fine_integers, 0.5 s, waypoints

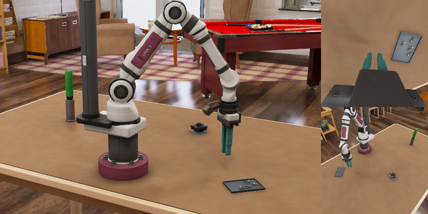R 153 -312 82, 1 0 -100, -67 -74 -1, 14. Camera -1351 -843 701, 85 44 -28, 46 -89 1
15338,-31249,8152,-29280,11228,-89,1441

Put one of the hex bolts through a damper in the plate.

7935,-37468,5917,-24984,19053,4,1441
